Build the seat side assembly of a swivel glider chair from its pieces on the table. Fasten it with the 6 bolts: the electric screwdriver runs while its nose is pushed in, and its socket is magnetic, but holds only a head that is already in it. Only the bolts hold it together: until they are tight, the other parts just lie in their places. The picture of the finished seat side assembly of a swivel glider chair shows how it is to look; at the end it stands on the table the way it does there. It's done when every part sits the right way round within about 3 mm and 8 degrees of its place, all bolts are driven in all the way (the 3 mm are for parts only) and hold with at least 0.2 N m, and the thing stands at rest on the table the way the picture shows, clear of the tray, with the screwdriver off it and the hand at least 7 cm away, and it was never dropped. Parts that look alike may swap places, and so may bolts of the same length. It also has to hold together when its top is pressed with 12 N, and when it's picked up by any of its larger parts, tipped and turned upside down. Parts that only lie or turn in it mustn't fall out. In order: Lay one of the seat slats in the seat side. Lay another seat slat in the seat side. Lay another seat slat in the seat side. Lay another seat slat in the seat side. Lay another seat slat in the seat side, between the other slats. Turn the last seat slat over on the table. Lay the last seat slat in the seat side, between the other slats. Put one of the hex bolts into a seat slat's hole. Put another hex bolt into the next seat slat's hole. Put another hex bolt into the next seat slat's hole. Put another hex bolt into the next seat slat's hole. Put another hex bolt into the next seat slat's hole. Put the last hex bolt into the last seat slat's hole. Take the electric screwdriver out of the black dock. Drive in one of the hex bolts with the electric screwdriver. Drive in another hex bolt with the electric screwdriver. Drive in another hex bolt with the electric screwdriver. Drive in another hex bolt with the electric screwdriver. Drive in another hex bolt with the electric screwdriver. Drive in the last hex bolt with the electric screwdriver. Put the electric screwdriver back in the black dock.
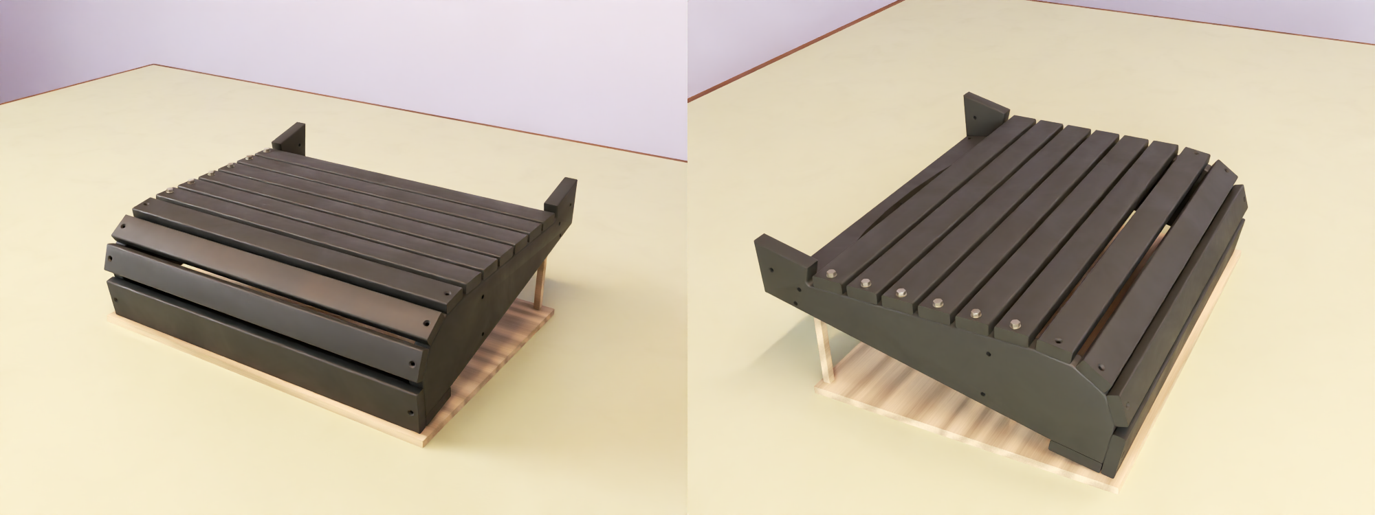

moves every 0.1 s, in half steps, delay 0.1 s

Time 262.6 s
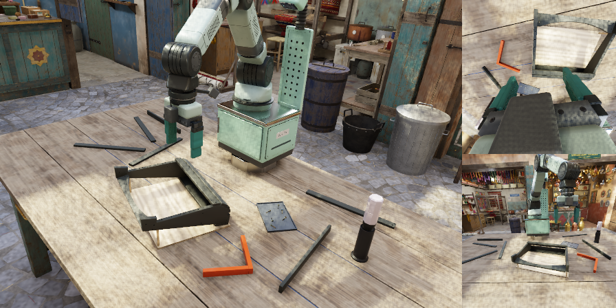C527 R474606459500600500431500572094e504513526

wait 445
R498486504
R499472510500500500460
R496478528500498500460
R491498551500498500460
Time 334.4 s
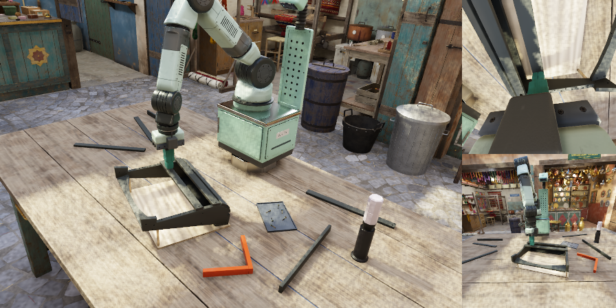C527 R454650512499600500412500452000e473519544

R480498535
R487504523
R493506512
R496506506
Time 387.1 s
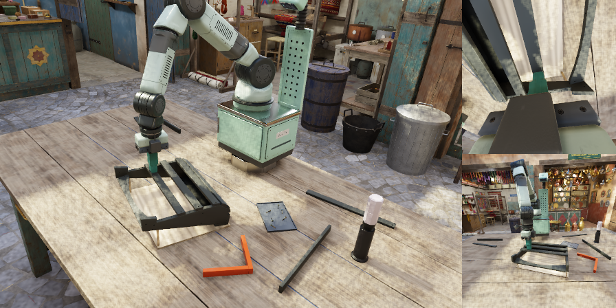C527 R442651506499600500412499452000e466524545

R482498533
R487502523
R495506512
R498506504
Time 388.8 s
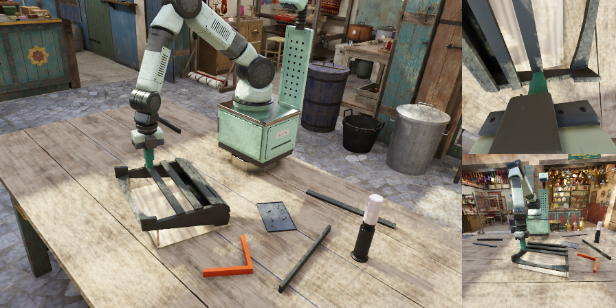C527 R438652514499600500412499452000e464524550

R500504502
hold
R498504502
R498502500
hold
R500504498500500500500
R502504498
R504502500
hold
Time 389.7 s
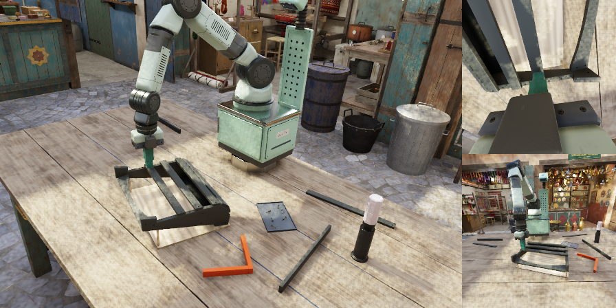C527 R438652514500600500412500452000e463525550

R502502502
R500504504
R498504504
R498504502
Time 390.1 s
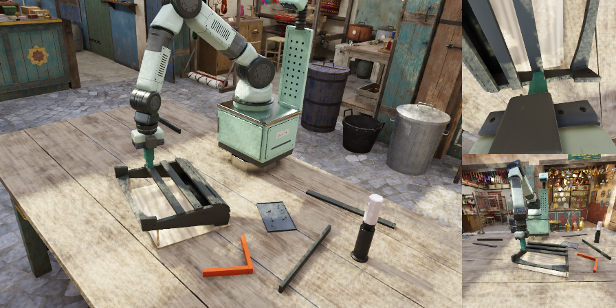C527 R438652514499600500412499452000e463524550

R500502500
hold
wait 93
R500496500500502500500
R498480502500504500500
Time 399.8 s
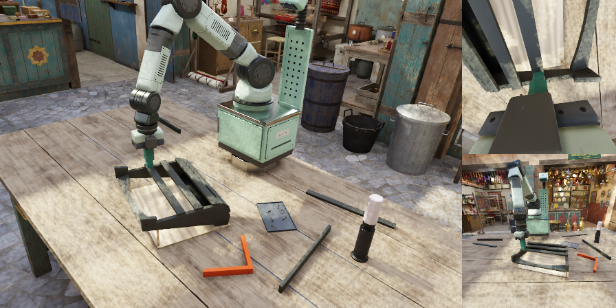C527 R438652514500600500412500452000e463524550

R497464510500510500540
R494462528500524500540
R489470551500538500540
R485478565500550500539
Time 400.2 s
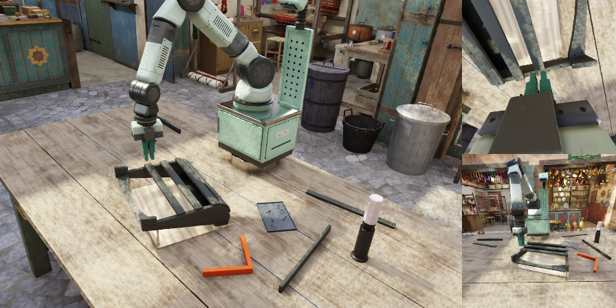C527 R437645518499600500407499464016e466520553

R484484573500558500500
R482486575500562500500
R480486575500562500500
R484488573500562500500
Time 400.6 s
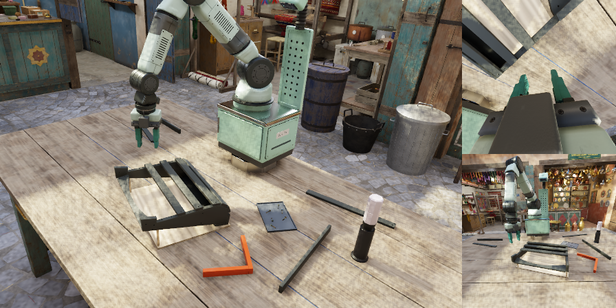C527 R434642534499600500400499507048e469515560

R484492575500564500500
R486494575500562500500
R486494571500562500500
R484496573500564500500
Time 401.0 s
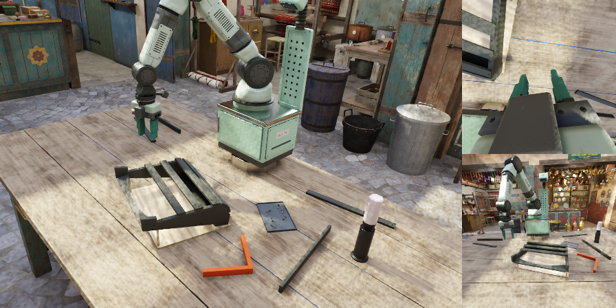C527 R430640551499600500415499552048e470512567

R484498573500564498500
R484500573500562498500
R482502575500562500500
R482502577502564500500
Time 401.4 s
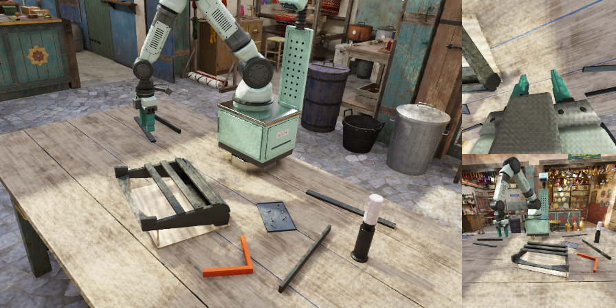C527 R427640567500600500449500586048e470512572

R482500575502562500500
R482500577500564500500
R482504577500564500500
R482512575500562500500
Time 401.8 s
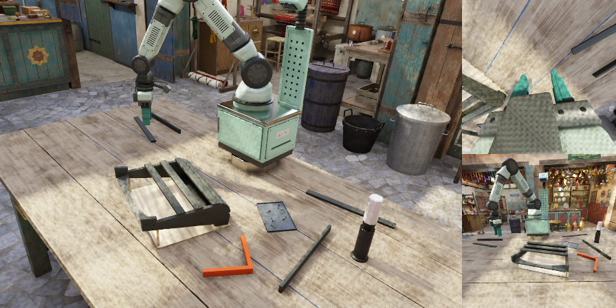C527 R423640583500600500496500600048e468513578

R484518573500558500500
R484528573500556500500
R484536571502556500500
R486544569502552500500
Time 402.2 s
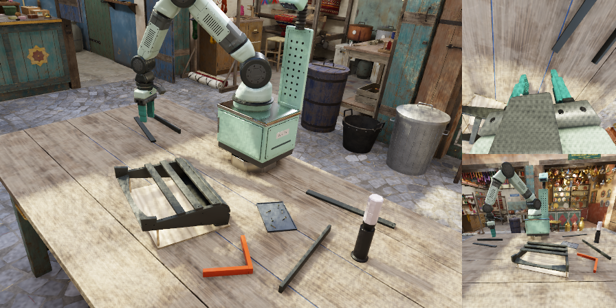C527 R420645599500600500539500592048e463517583

R488550569500550502500
R488556571500550502500
R488556569500548500500
R489554565500546500500
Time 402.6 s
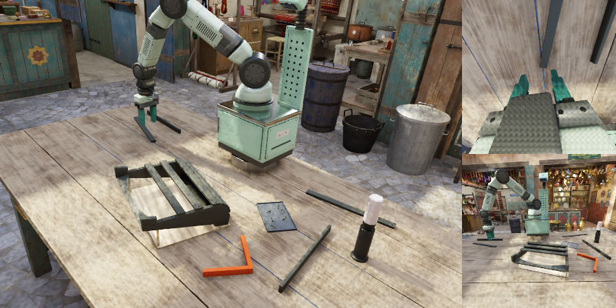C527 R417656615500600500571500570048e455527590

R491552559500540500500
R494554546502532500500
R495552526502520502500
R497542512500510502500
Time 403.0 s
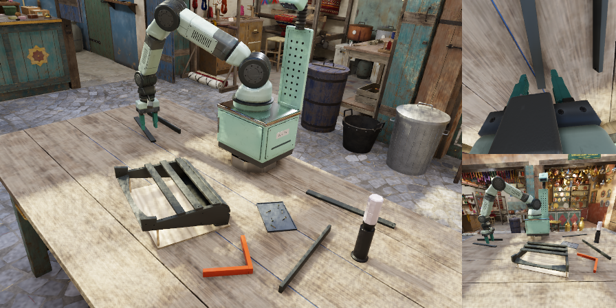C527 R415668626501600500588499548048e448539597

R498526504
R500512500
R500504500
hold
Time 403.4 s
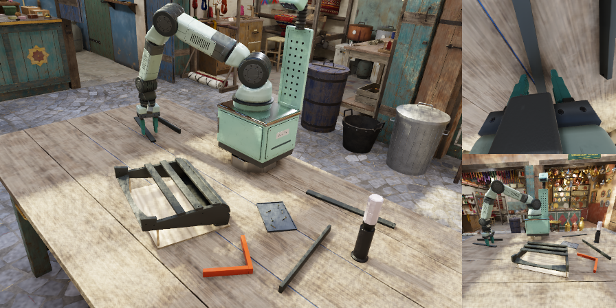C527 R415673627500600500589500546048e446544600

hold
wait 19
R500500500500500500492
R498502502
R496504504
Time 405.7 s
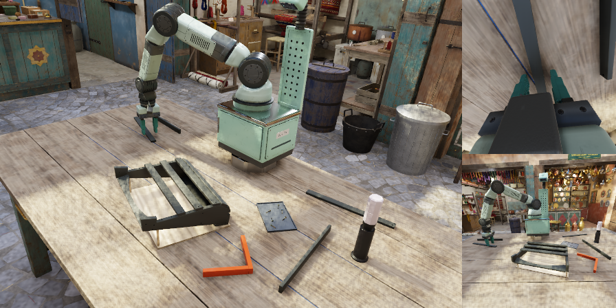C527 R415673627500600500589500546040e446544600

R496508506
R496510506
R496510506
R496508504
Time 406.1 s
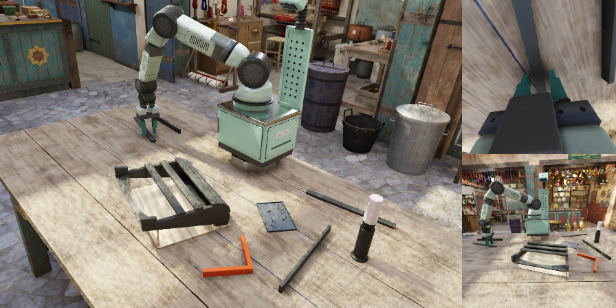C527 R414675628500600500589500546040e446546601

R496506504
R496506504
R496506504
R498506502
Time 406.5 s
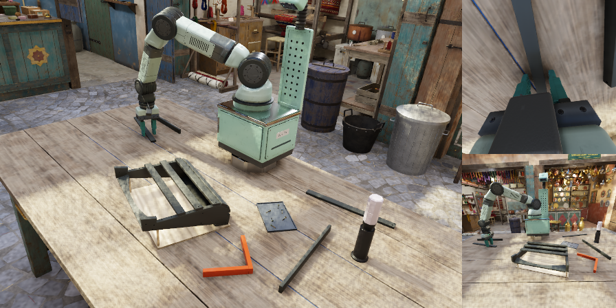C527 R413676629500600500589500546040e445547602

hold
R500504500
R498506502
R498506502
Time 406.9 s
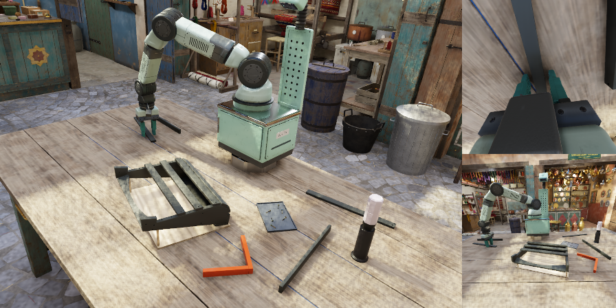C527 R413677629500600500589500546040e445548602

R500500500
hold
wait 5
R500496500
R500492500500500500470
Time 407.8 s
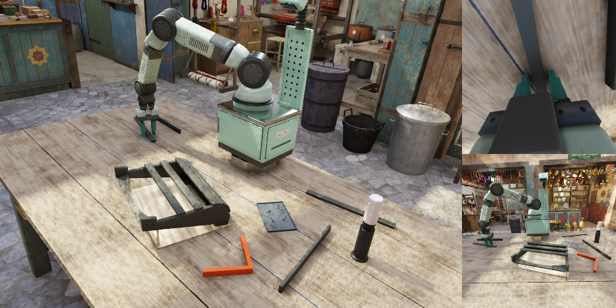C527 R413677629500600500589500546040e445549602

R498492500
hold
hold
hold
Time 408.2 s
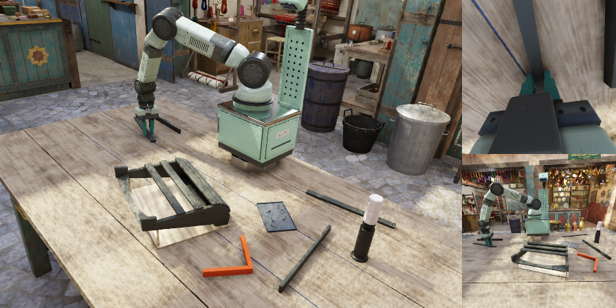C527 R413676629500600500589500546023e445548602

hold
hold
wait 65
R502490500
R502472498500498500500
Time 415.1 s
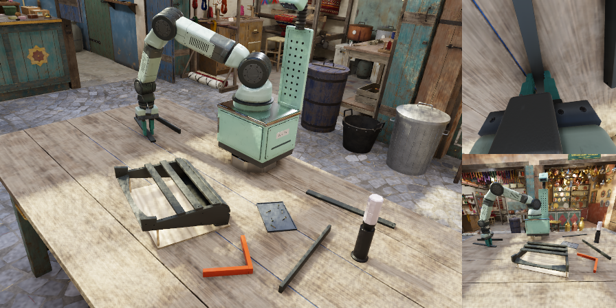C527 R413676629500600500589500546023e445548602

R502452492500494500500
R503434478500484500500
R506426462500474500500
R507428448500464500500
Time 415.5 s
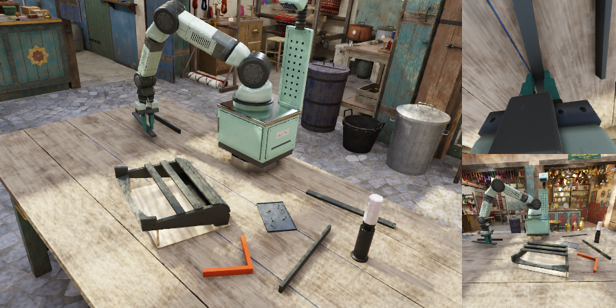C527 R413666627500600500586500551023e448540599

R509432439500458498500
R511430435500458498500
R513432435500458500500
R510432433500456500500
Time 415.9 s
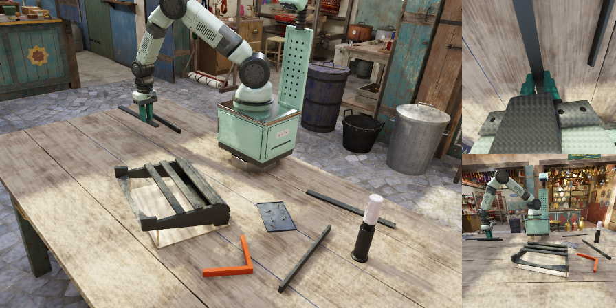C527 R415651615500600500568500574023e456526591

R510438433500456500500
R510444427500452500500
R512454425500450500500
R514466423500450500500
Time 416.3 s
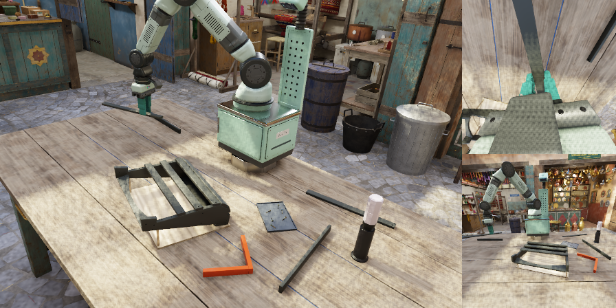C527 R417637600499600500539500592023e465515583

R514474419500446500500
R514486419500446500500
R514492417500444500500
R511496415500444500500
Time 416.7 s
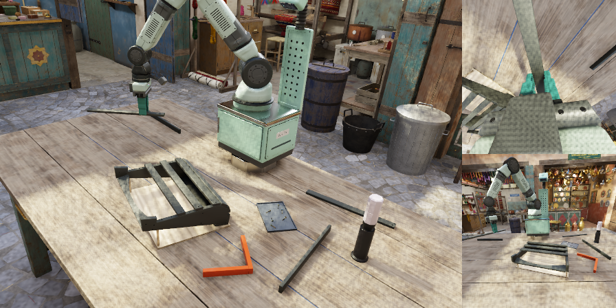C527 R420632583500600500500500600023e471510577

R511498415500444500500
R514500419500446500500
R514500419500446500500
R514500417500446500500
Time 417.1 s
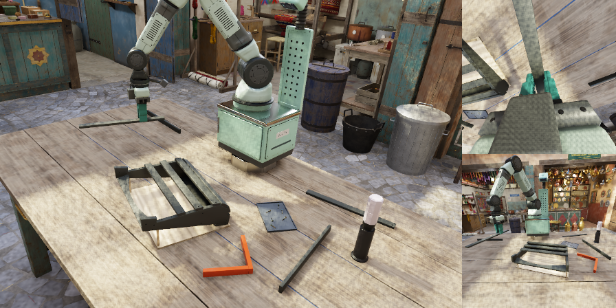C527 R423631564500600500458499591023e473509571

R515500415498444500500
R514500417498444500500
R512500417500444500500
R512502417500446500500
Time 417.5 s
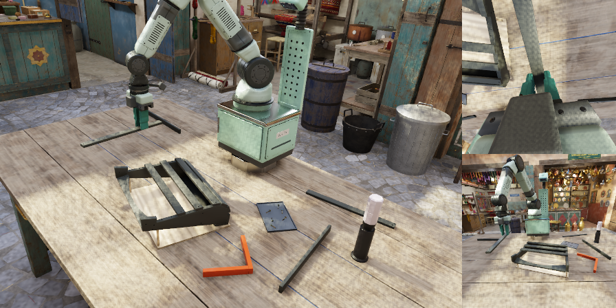C527 R426631546500600500424500565023e474509565

R511504415498446502500
R511508415498444500500
R512512417500444500500
R514516421500446500500
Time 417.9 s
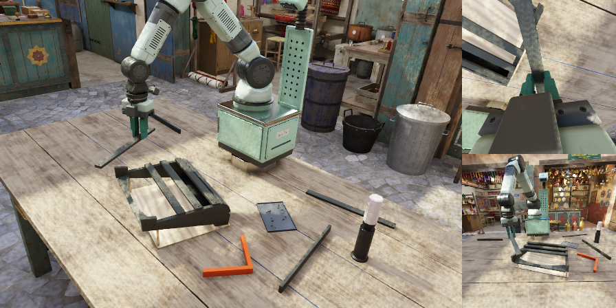C527 R428632528500600500404500528023e472512559

R516520417498446500500
R512522419498446500500
R512524421498448502500
R512524423498450502500
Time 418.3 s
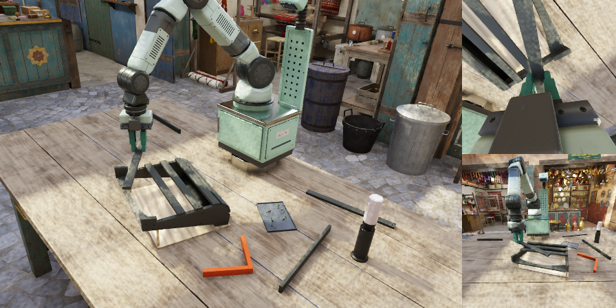C527 R431637510500600500401500488023e469518551

R510526433500456500500
R507532452500466500500
R504536470498480500500
R501530486498492500500
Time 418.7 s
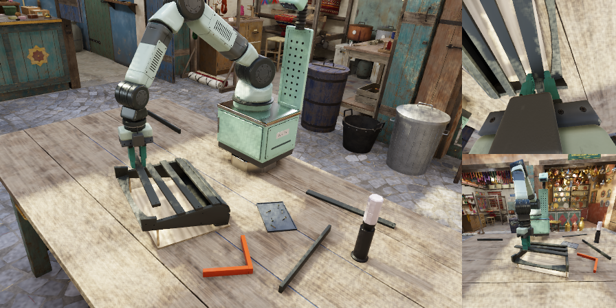C527 R433643496500600500410500456023e465526544

R502522494
R500510498
R500502500500500500500
hold
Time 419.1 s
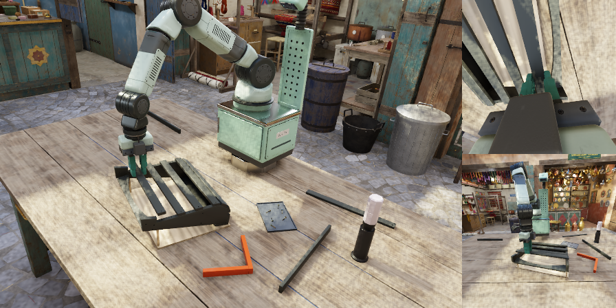C527 R433648494500600499412499453023e464530541

hold
hold
hold
hold
hold
hold
hold
R500500500
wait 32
R500504500
R500514500
R500520500
R500516500
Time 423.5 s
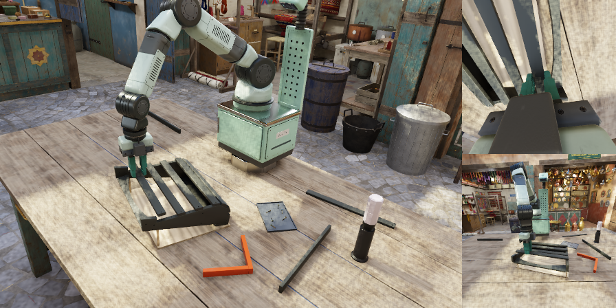C527 R433649494500600500412500452023e463530541

R500510500
R500506500502500500500
hold
hold
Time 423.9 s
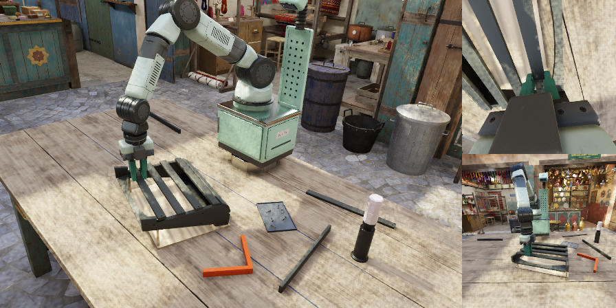C527 R433652494500600500412500452023e463532540

R500500500
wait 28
R498500502
hold
hold
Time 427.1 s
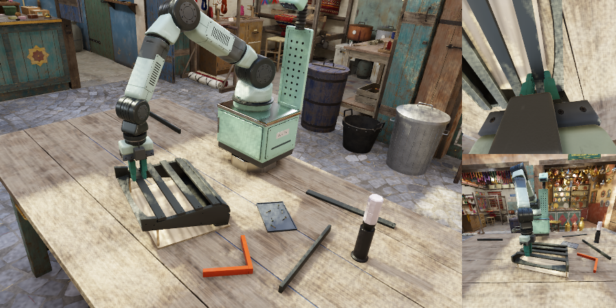C527 R433652494500600500412500452023e463532540

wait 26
R500502498
R500504498
R500504500
hold
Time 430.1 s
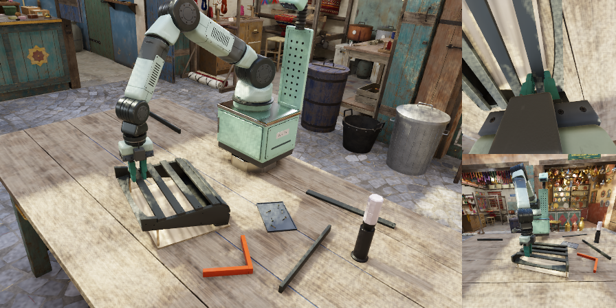C527 R433653494500600500412500452023e463533539

R500502500500500500514
R500502500500500500504
hold
hold
hold
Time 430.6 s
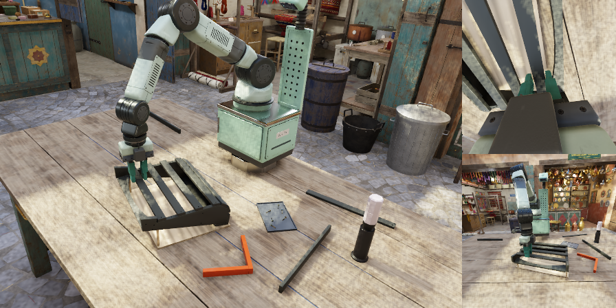C527 R433653494500600500412500452027e462533540

R500496500
R500494500
R500492500
R498492502500500500473
R493494512
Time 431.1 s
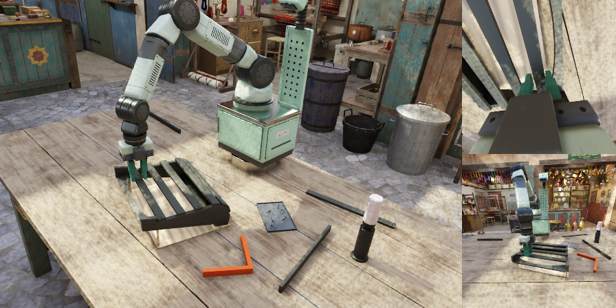C527 R433652494500600500412500452027e463532540

R485496527
R478496541
R475494547
R476496545
